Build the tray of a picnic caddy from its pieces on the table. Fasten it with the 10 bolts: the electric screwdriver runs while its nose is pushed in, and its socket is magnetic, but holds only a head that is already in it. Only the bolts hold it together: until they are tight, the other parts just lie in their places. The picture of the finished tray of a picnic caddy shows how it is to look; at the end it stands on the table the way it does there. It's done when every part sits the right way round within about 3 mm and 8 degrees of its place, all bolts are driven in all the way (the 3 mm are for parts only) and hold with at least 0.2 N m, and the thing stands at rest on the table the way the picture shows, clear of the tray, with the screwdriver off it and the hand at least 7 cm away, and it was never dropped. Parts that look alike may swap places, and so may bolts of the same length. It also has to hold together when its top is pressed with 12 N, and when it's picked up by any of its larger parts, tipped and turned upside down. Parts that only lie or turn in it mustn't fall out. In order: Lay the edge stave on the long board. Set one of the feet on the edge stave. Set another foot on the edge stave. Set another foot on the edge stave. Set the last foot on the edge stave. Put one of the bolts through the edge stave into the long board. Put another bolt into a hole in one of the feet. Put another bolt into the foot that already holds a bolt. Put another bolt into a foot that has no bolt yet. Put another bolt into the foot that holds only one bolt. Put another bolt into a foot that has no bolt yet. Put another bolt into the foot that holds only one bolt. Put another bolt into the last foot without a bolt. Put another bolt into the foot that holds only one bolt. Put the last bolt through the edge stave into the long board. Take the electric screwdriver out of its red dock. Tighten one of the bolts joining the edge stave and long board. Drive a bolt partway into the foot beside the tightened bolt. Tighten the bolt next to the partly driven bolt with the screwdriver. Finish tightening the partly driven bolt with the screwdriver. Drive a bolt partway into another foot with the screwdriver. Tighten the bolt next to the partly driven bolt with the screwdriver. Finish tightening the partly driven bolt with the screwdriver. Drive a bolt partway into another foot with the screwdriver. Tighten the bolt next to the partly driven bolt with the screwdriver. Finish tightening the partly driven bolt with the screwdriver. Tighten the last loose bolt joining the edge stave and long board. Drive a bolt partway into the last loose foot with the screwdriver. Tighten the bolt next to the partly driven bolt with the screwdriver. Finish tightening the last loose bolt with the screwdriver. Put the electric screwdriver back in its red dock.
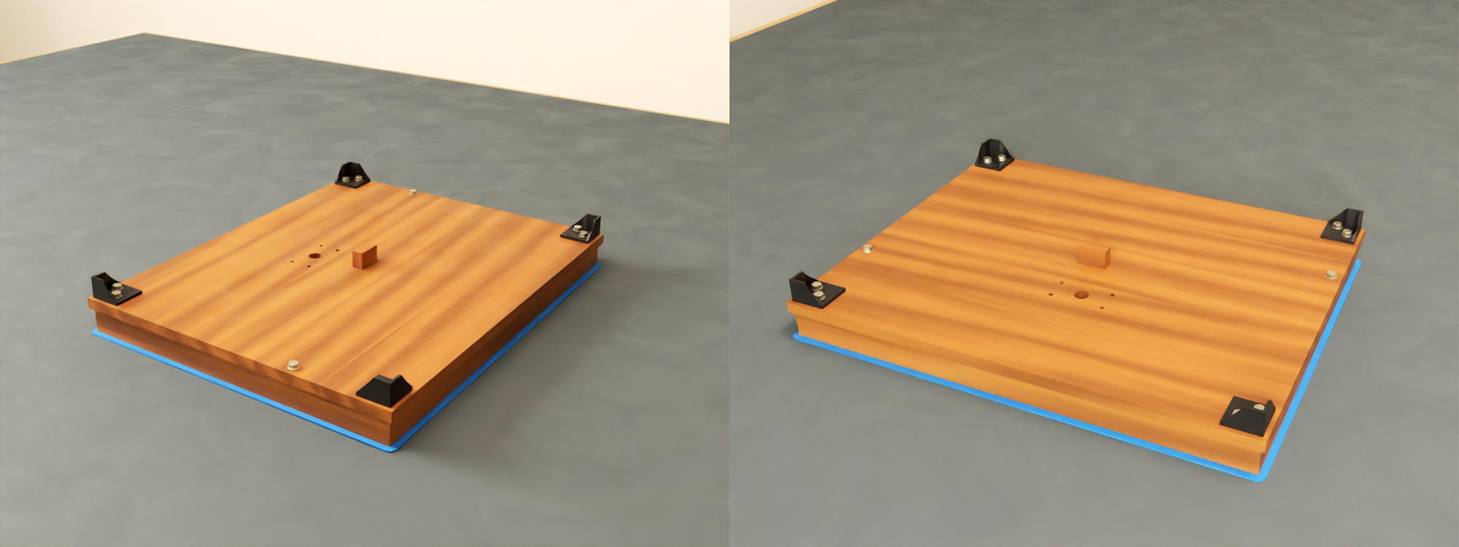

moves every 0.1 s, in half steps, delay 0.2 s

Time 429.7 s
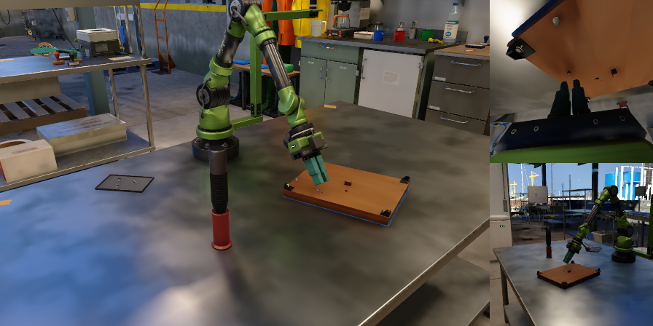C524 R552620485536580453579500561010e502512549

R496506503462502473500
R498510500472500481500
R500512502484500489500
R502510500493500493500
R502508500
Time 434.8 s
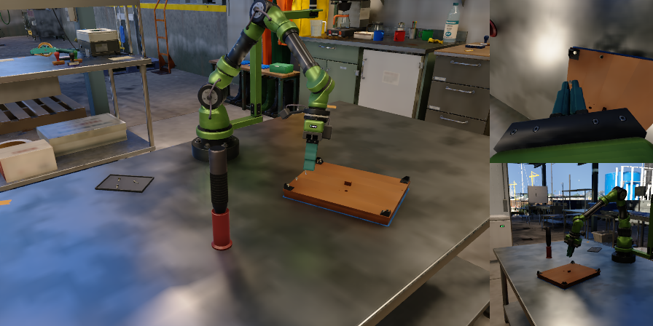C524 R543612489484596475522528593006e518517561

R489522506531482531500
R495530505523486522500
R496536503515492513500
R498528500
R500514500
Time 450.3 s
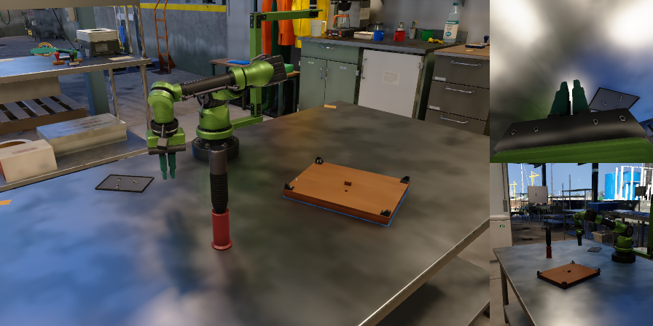C524 R446615491497599510403499477011e519550519

R463502521508560500500
R464502523508562498500
R466502523507562496500
R468504523507562496500
R468504525507562496500
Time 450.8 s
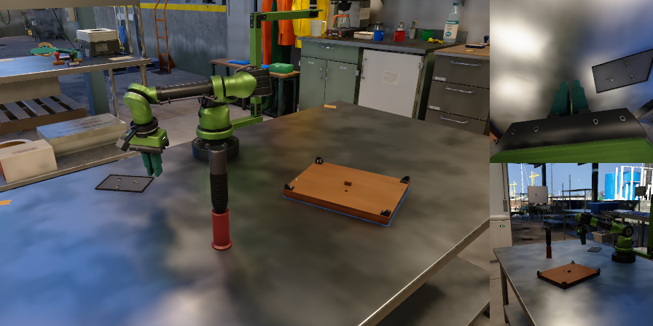C524 R436616497506598517407499536011e509557509

R469504527507560495500
R471504526505560493500
R472504526505562493500
R474504525505562493500
R476504523504562491500
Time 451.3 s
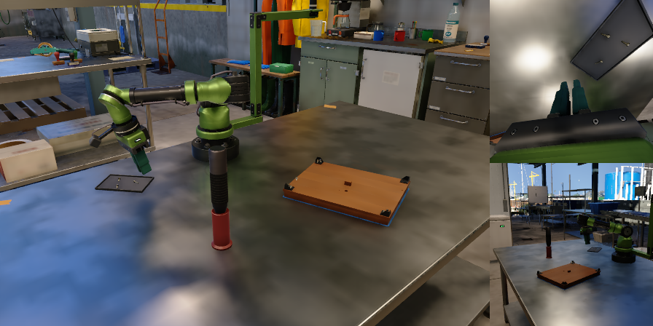C524 R428617505522596515443500582011e494559503

R478504523502562491500
R478506525500562492500e451516491
R480508524500562492500
R482510522500560492500
R483510518498556492500
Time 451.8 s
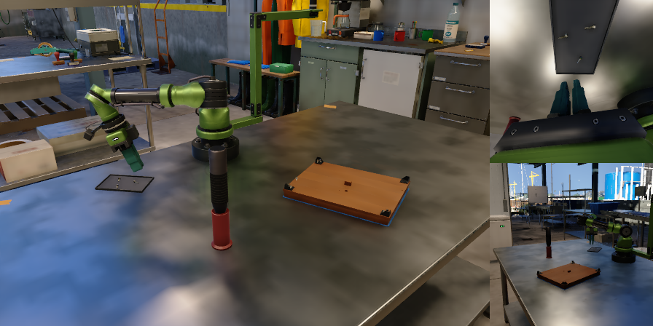C524 R421619512535594498506500600011e477562499

R487512515499552494500
R492520512499538496500e482506500
R497524505497524496500
R500518500498512498500
R500510500
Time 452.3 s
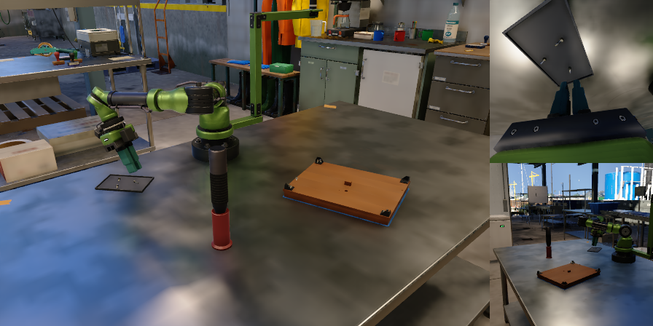C524 R418623515536591481546500589011e470565499

hold
hold
hold
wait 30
R500502500496500491500
R498504500487502474500
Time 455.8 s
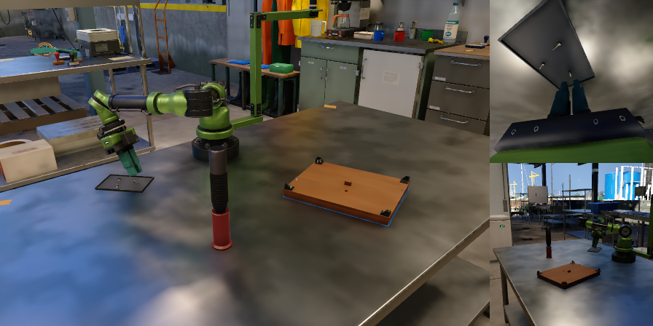C524 R418625515536591480547500588011e470567499

R498506502479504465500
R498506502478504461500
R496508503478504461500
R496510503479504463500
R498512500484502472500
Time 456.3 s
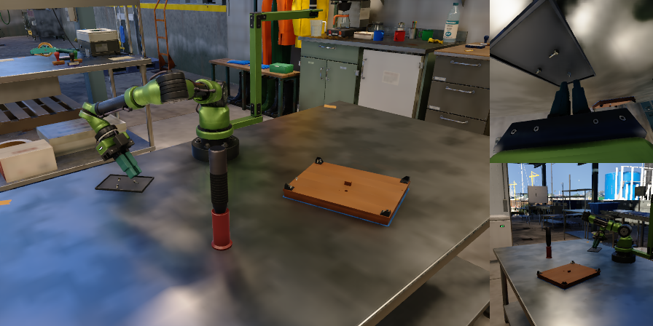C524 R418627516561571465550500587011e448556506

R498512500493502487500
R498510500497500496500
R500508500
R500506500
R500504500
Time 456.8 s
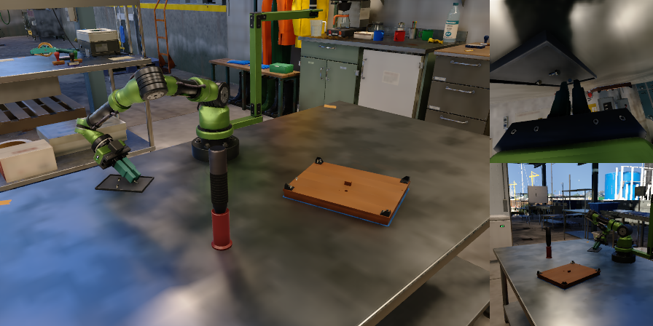C524 R418629516569559459551500586011e438556511

R500502500500500500489
hold
hold
hold
hold
hold
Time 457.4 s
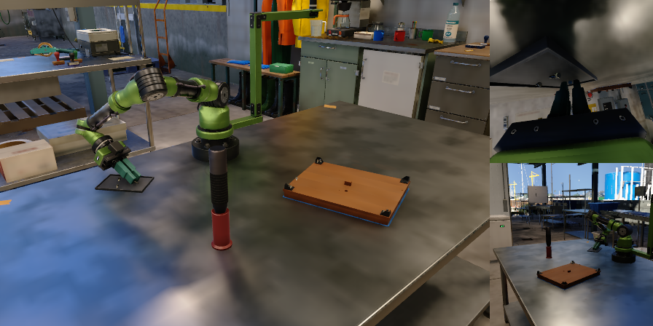C524 R418630516570559459551500586006e438556511

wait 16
R502492498500498502500
R501472496502494502500
R506450487503484506500
R514436469504470511500
R523432453507460515500
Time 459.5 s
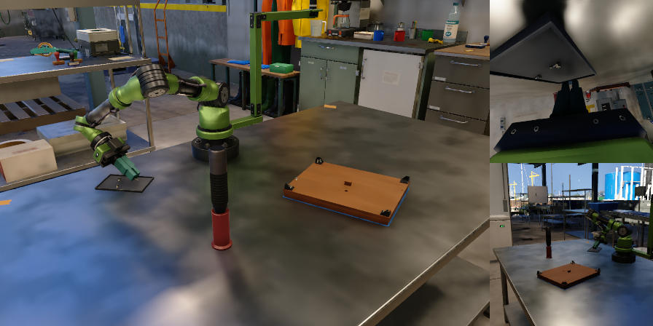C524 R418624515570561464546500589006e441551511

R532434443507458517500e574446502
R539438437503458518500
R545440436502458518500
R548444435502460518500
R553448437500460518500
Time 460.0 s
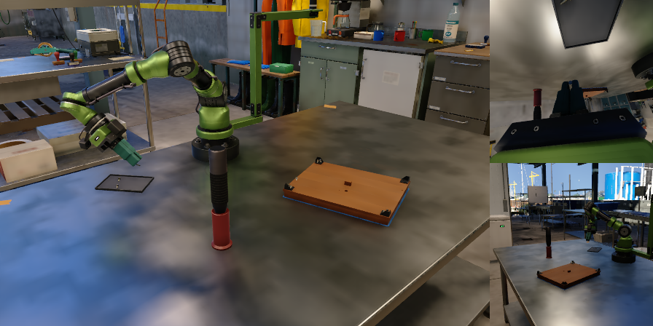C524 R427606499567574495507500600006e462538510

R559454437497460517500
R563458439497460517500
R568462442495460517500
R573464445493460516500
R575468446493462516500
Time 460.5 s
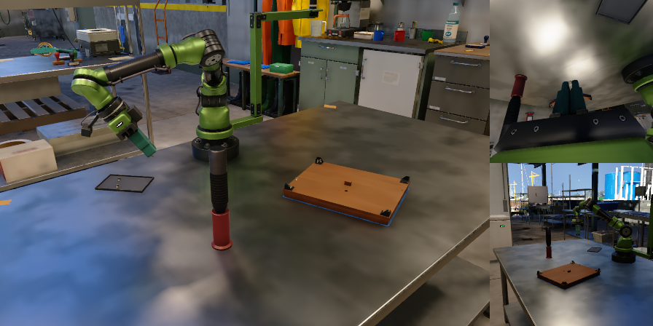C524 R444593482550585517469500595006e480533513

R578474450493462516500
R583480455491462514500
R588484458490462512500
R592488461490462512500
R595492465488464513500
